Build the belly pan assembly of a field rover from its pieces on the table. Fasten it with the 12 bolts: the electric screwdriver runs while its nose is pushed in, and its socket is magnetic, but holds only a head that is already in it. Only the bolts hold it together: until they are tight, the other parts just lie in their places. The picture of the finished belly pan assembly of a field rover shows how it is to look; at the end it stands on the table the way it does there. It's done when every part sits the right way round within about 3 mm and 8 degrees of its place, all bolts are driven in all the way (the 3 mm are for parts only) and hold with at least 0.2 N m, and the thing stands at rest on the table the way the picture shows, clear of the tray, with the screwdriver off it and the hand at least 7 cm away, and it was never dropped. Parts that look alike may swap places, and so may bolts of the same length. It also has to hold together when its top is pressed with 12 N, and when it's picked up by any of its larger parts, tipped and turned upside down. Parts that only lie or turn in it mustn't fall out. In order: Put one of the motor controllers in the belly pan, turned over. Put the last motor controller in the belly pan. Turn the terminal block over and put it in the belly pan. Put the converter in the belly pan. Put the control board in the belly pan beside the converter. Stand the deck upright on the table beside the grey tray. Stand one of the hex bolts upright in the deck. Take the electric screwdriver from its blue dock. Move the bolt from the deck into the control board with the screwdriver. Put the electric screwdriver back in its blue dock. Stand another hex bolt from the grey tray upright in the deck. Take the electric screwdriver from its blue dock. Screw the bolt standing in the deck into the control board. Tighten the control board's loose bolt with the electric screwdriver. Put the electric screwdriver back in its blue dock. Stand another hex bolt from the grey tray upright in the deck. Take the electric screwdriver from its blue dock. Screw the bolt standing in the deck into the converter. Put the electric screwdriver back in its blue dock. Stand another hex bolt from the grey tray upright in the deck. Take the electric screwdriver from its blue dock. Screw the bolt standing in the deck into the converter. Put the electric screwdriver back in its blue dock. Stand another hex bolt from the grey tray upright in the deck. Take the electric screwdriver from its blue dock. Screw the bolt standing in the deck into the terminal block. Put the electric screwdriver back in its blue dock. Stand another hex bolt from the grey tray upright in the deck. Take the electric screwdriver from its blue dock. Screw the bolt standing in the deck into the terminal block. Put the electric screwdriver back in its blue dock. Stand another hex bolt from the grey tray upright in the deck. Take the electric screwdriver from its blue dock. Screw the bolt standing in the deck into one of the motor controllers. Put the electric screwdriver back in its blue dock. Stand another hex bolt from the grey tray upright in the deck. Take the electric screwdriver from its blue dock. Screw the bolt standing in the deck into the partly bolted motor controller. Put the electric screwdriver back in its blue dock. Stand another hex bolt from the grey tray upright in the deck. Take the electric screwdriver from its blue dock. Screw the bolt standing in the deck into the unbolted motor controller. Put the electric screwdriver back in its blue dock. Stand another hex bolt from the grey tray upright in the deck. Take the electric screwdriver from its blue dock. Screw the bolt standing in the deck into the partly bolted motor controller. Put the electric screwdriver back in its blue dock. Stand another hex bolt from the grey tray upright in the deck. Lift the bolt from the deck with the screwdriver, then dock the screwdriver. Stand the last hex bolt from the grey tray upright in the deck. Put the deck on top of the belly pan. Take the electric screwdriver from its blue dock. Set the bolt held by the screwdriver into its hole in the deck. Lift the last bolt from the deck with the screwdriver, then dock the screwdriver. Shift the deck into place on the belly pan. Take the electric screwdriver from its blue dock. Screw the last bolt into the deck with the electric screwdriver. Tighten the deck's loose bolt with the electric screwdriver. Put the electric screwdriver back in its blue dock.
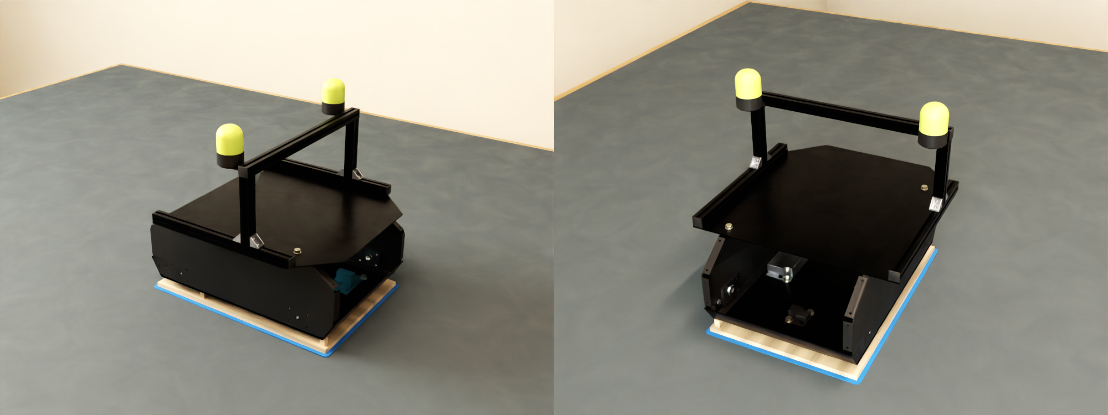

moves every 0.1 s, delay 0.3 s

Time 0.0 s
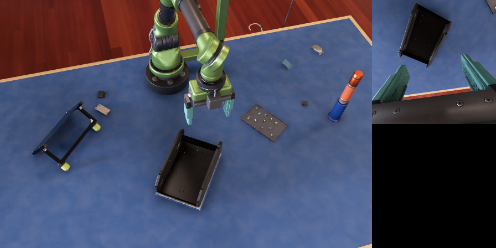C555 R514695392500600500597500526094e490645466

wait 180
R496502501501499500500
R490506502502498501496
R479512504503496501500
R468519507505494501492
R461522509506494502500
R459522511507493503494
R458522513507492503500
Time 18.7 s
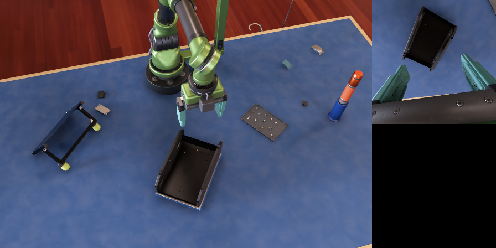C555 R507699394499600504595500530094e488644466

R458523515507492503497
R458524517507492504500
R460523518507492504497
R462523519507493504500
R462524520506493504496
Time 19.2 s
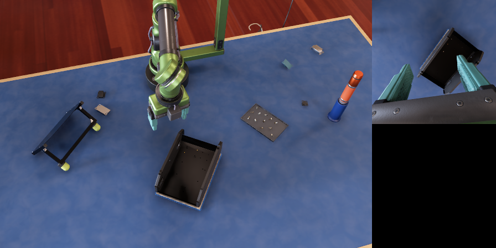C555 R484712401493598516590500543080e484643468

R463525522506492504500
R464525524507492505496
R466525526507492505500
R467524527506492505497
R467523528506492505500
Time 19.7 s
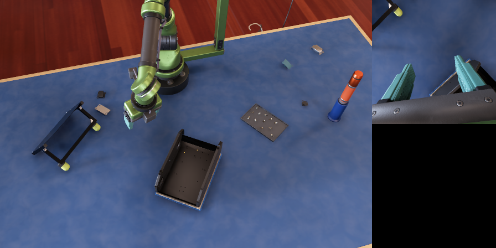C555 R463725412482595526583500556069e481643469

R467523529506491506496
R469525529506491506500
R470526530506492506496
R472526530506491506500
R474526531505491507496
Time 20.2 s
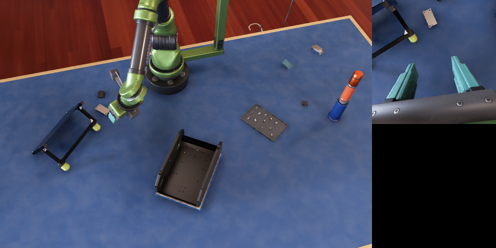C555 R445739428468589534572500569062e479643470

R476525531505492507500
R478524529505492506500
R484519523504493505500
R490513516502495504500
R495507508
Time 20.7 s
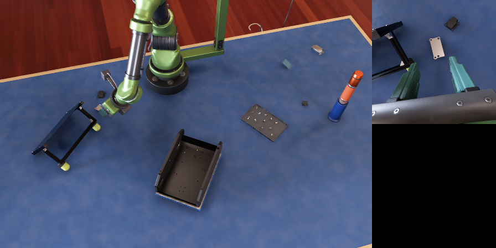C555 R430754445452580536560500580054e477644466

R498502503500499501503
hold
hold
hold
R500500500500501500496
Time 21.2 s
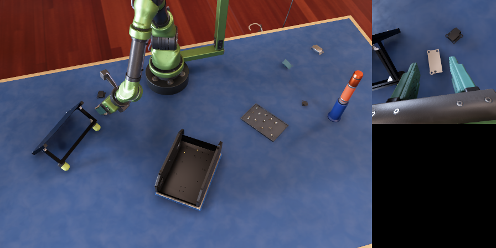C555 R426759451446577535555500584054e476646462

hold
hold
R500500499500500500506
hold
R500500500
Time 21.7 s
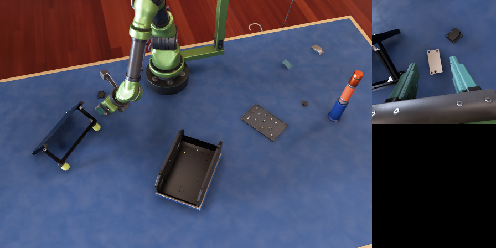C555 R426759451446577535555500583055e476646462

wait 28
R499501501502500502497
R497502502506500508507
R494502504510499515504
R492502505514499522500
R492504505514499522504
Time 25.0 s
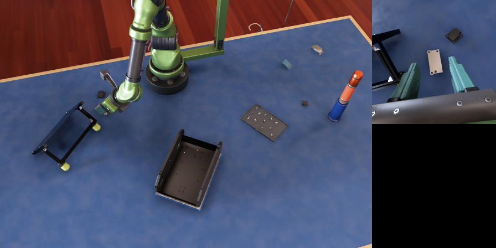C555 R426759451446576536555500583053e476646461

R494507504510499516500
R497510502506500509497
R499513500
R500513500
R500511500500500500500
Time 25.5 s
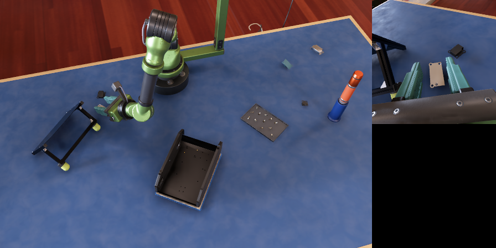C555 R422761453425544549554500584044e484661439

R499507500500500500493
hold
R500500500500500500493
hold
R500500500500500500493
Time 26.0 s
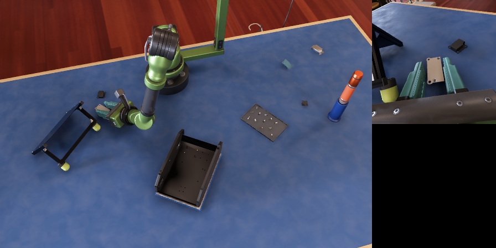C555 R422767453424540550555500584034e485669433

hold
R500501500500500500493
R500501500500500500504
hold
hold
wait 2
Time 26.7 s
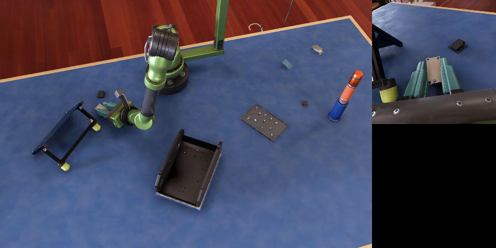C555 R422767453423540550555500584026e485669433

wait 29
R500497499
R500492499500500499500
R501484495497500496500
R503477488495500492500
R505473479491500486500
R508472470487500480500
R511475463484500476500
R512480458483500473500
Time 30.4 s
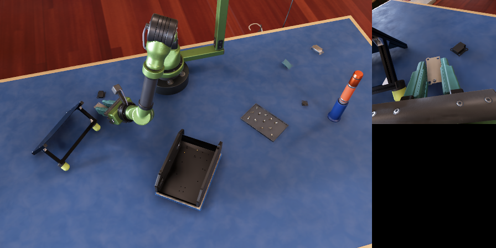C555 R422760451426547548555500584026e483660441

R513485455482500472500
R515490454482500472500
R516494454481500471500
R517497453481500471500
R519500453481500471500
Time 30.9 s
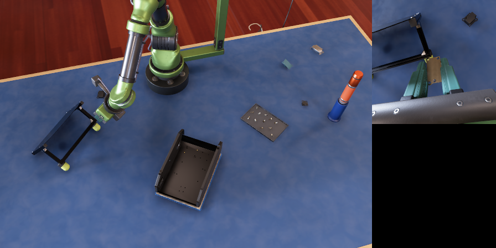C555 R428748430458586528555500584026e476644465

R520502453481500471500
R521505453481500471500
R522509453481500471500
R523514453481500471500
R525518455482500471500e467530472
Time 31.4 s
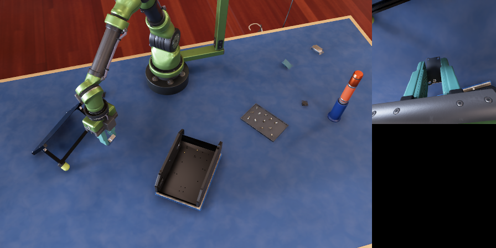C555 R438746404510599494555500584026e465646464

R523522459483500474500
R521525464485501477500e472539471
R516525473489501481500e479537475
R511523483492500487500
R506519492496500493500
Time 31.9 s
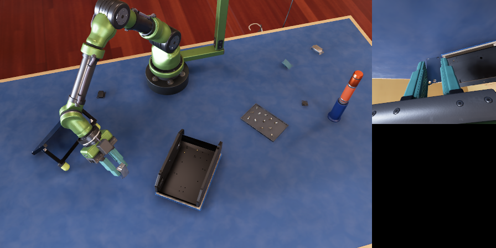C555 R450753379557573463554500584026e447661452

R503516499
R501512501
R501508500
R501505500
R501503501500500499500
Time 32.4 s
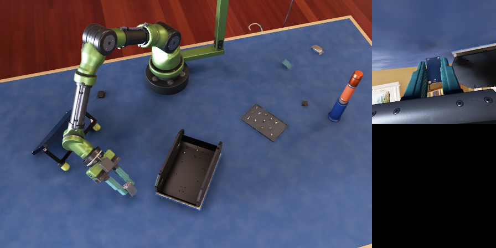C555 R455763370570555454554501584026e439675444

hold
R500500500
hold
hold
hold
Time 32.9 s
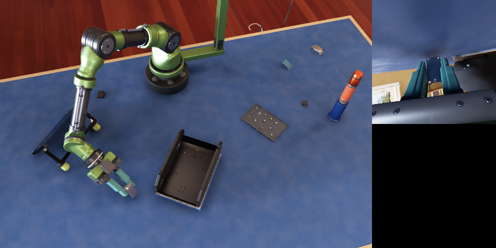C555 R455765371571554454554500584026e438676443

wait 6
R500500500500500500515
hold
hold
hold
hold
R500497500
R500492500
R500488501501498502500
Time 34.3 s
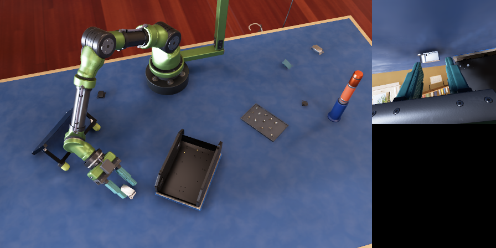C555 R455765370571554454554500584041e438676443

R501486501502494504505
R501487501504488507500
R500493503505481510509
R500498503505476514500
R499501503505474516504
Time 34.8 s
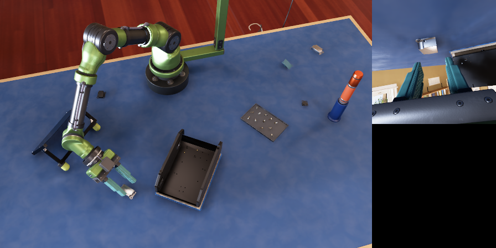C555 R455761371571557458551500586041e440673444

R498502502503473517500
R498502501501472518505
R497501501500472518500
R496500500498473517504
R496500499496473517500e521497493
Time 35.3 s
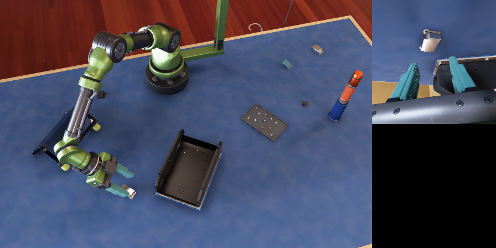C555 R455759372563577494509501600054e447676437

R496500498494473517504
R495500497492473516500
R496501497491472514504e508487507
R497500496490473513500e499485511
R497499495489475512500
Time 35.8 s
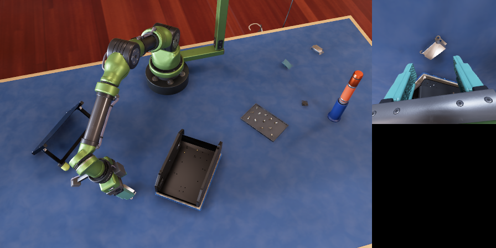C555 R453759372531594515457500590067e458676432

R498499496490480509500e499486512
R499499497493486505500
R499499498496493503500e494496506
R500500499498498501505
hold
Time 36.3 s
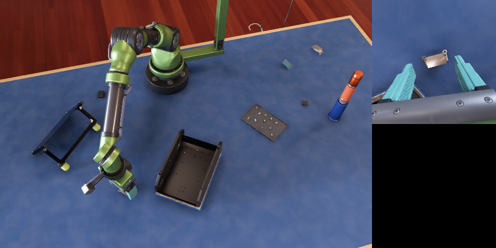C555 R451759370503600504420500560071e460668437

R500500500500500500500
hold
R500500500500500500497
hold
hold
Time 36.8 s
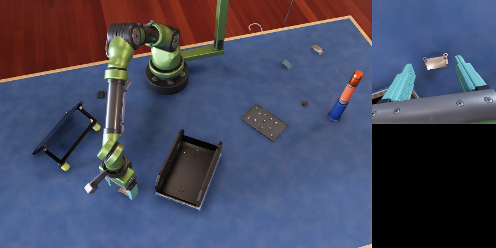C555 R451759369500600500416500555072e458667439

hold
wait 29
R500501500500500500493
R501507504
R503515508500499500500
R503518506500498500504
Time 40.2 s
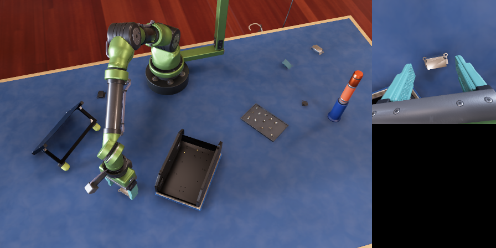C555 R451759369500600500416500555073e458667439

R502518503500499500493
R501515501
R501511500
R500507500500500500504
R500503500
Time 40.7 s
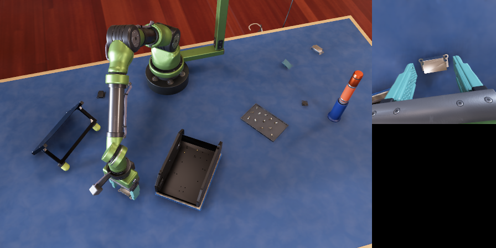C555 R452767372500600500415500553066e457668438

hold
R500500500500500500493
R500500500500500500493
hold
R500499500500500500493
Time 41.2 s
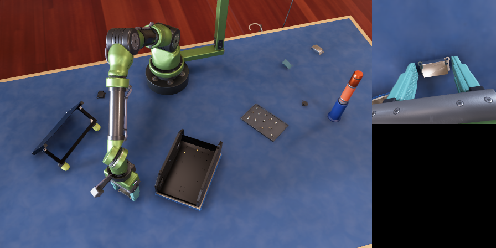C555 R452770372500600500415500553061e457670437

hold
R500500500
R500500500500500500504
R500500500500500500493
hold
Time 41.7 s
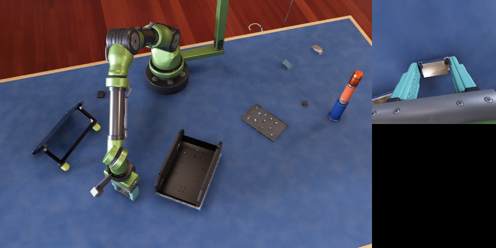C555 R452769372500600500415500553049e457670437

hold
R500500500500500500504
R500500500500500500504
hold
hold
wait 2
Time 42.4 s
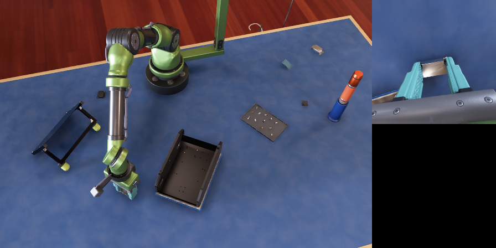C555 R452769372500600500415500553043e457670437

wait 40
R501498500
R501494500
R503487502500501500500
R507478507500504500500
R513472512500507500500
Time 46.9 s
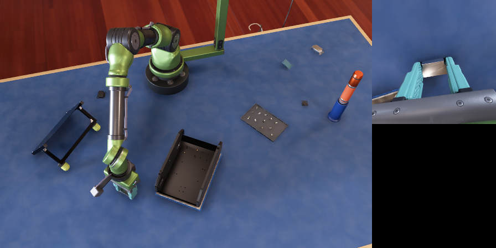C555 R452769372500600500415500553043e457669437

R519470517500511500500
R524469521501514500500
R528470522501516500500
R531471522500518500500
R533473521500521499500
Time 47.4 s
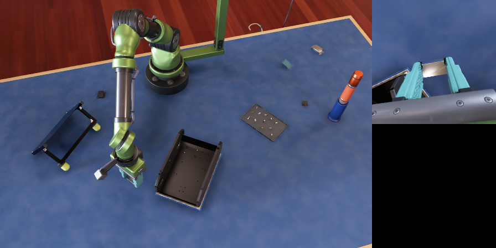C555 R458757377500600500422500562043e461660444

R535475518501524499500
R538478516501527500500
R539482513501529500500
R540485508500530500500
R542491502500531500500
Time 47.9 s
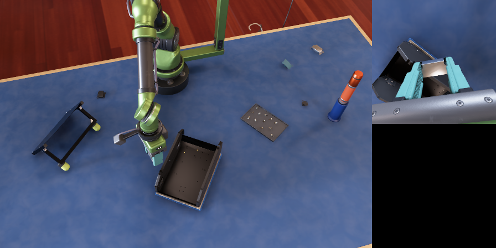C555 R475742388500600500450500587043e472649457

R543498496500530499500
R542506491500528499500
R539511486500525500500
R533512485500520500500
R522509488500513499500
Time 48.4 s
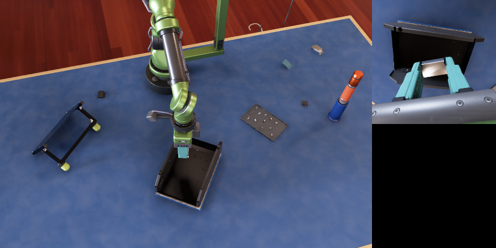C555 R498735391500600500504500600043e481646460

R512506492499507499500
R505503496499503500500
hold
hold
hold
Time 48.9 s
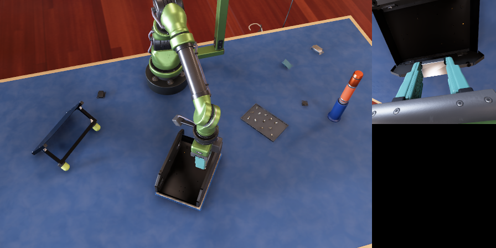C555 R513741385500600500536500593043e488652451

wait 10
R500504500
R500512500
R500520500
R500527500
R500531500
R501531500
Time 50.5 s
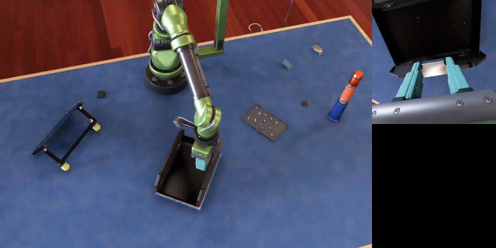C555 R513743384500600500537500593043e488653450

R500528500500500499500
R499524500
R499516500
hold
hold
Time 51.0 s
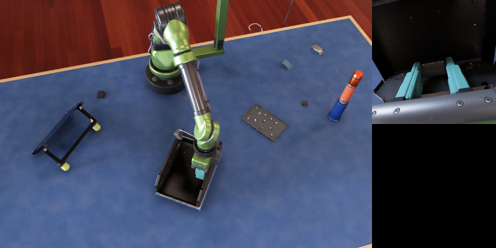C555 R513757384500600500536500593043e489657444

hold
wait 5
R500501500
R500502500
R500504500
R500505500
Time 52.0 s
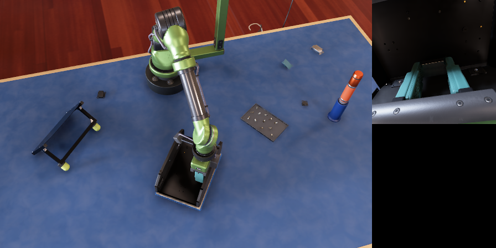C555 R513763384501600500536500593043e489659442

R500505500
R500503500
R500502500
R500502500
R500502500
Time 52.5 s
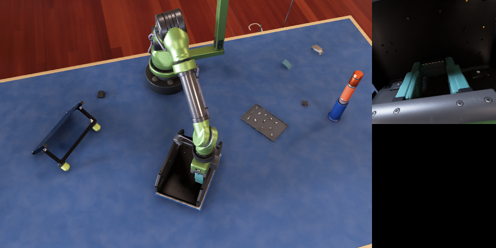C555 R513765384501600500536499593043e489660441

hold
hold
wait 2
R500501500500500501515
hold
hold
